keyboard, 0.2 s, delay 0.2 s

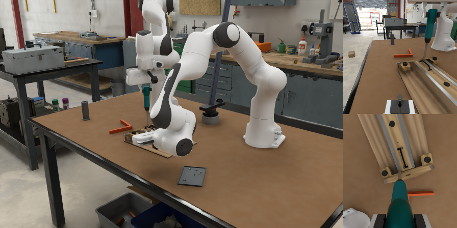R -132 434 1643, 0 100 -1, -86 0 -50, 35. L -100 551 1344, -50 15 85, 86 0 50, 2. Camera 686, 0 33 95, 100 1 0

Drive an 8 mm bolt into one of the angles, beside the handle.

R> x34 L> x2
